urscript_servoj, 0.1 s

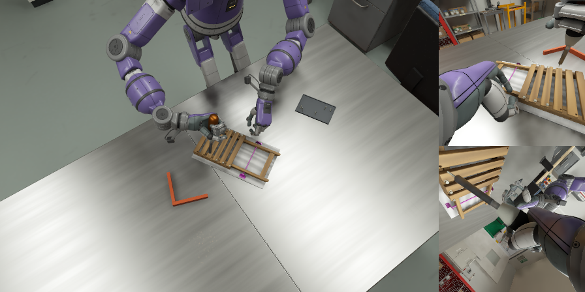R joints 8 59 3 95 -32 48 -22, 488 -327 196, 96 26 5, -24 93 -29, 0, tips 35 63 103, 20 37 70, 5 35 69, -9 32 63. L joints 57 5 -65 88 21 -55 58, 445 -191 62, -15 -42 -89, -94 34 0, 3, tips 18 -34 107, 18 -61 107, 6 -43 74, -10 -40 66. Torso joints 458. Base. Camera 899 -590 1100, -39 22 -89, 55 84 -3
servoj([0.1338, 1.0273, 0.0438, 1.6548, -0.5639, 0.8311, -0.3902]) # right
rq_move(255) # right
set_thumb([0.035, 0.063, 0.103]) # right
set_index([0.020, 0.037, 0.070]) # right
set_middle([0.005, 0.035, 0.069]) # right
set_ring([-0.009, 0.032, 0.063]) # right
servoj([0.9995, 0.0880, -1.1305, 1.5306, 0.3580, -0.9652, 1.0055]) # left
rq_move(247) # left
set_thumb([0.018, -0.034, 0.107]) # left
set_index([0.018, -0.061, 0.107]) # left
set_middle([0.006, -0.043, 0.074]) # left
set_ring([-0.010, -0.040, 0.066]) # left
set_torso([0.458])
set_base([0.000, 0.000, 0.0000])

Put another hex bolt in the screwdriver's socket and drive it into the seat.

servoj([0.1406, 1.0206, 0.0325, 1.6482, -0.5703, 0.8223, -0.3922]) # right
set_thumb([0.035, 0.066, 0.102]) # right
set_index([0.021, 0.046, 0.055]) # right
set_middle([0.005, 0.045, 0.056]) # right
set_ring([-0.010, 0.044, 0.054]) # right
servoj([1.0081, 0.0673, -1.1393, 1.5101, 0.3441, -0.9813, 1.0039]) # left
rq_move(246) # left
set_thumb([0.018, -0.033, 0.106]) # left
set_index([0.019, -0.061, 0.107]) # left
